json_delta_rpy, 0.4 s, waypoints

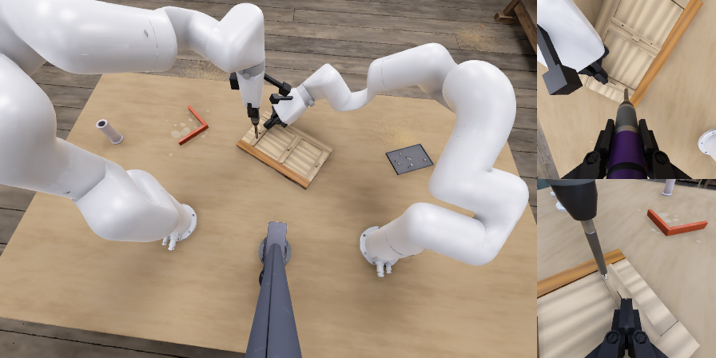R 463 67 51, -41 71 -57, 87 50 0, 0. L 398 113 207, 0 -1 -100, -100 0 0, 29. Camera -100 7 785, 41 5 -91, 12 -99 0

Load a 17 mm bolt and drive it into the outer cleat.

{"right": {"position": {"x": 0.0, "y": 0.0, "z": -2.0}, "rotation": {"roll": -0.1, "pitch": 0.1, "yaw": 0.0}}, "left": {"position": {"x": 0.0, "y": 0.0, "z": -2.0}, "grip": 0.00}}
